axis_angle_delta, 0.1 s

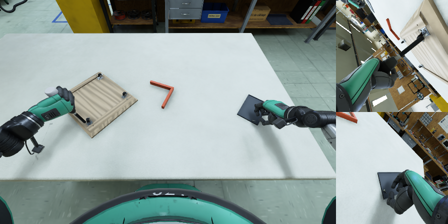R 428 -393 26, 8 2 -100, 98 20 8, 2, tips 17 35 106, 18 59 108, 6 43 74, -10 40 66, -22 39 60. L 456 373 169, 96 26 -9, -25 96 12, 0, tips 35 -64 102, 20 -39 66, 5 -37 66, -10 -33 62, -22 -32 59. Base. Head 0 52. Camera 111 0 562, 54 0 -84, 0 -100 0

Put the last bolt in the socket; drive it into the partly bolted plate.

right position: 0.0 0.0 0.0; gripper: 0.2; thumb: 0.0 0.0 0.0; index: 0.0 0.0 0.0; middle: 0.0 0.0 0.0; ring: 0.0 0.1 0.0; little: 0.0 0.0 0.0
left position: 0.3 -0.1 -0.1; rotation: -0.28 0.96 -0.07 0.3; thumb: 0.0 -0.1 0.0; index: 0.1 -0.8 -1.0; middle: 0.0 -0.9 -0.5; ring: -0.1 -0.8 -0.6; little: -0.1 -1.0 -1.1
base: 0.0 0.0 0.0
head: 0.1 0.0
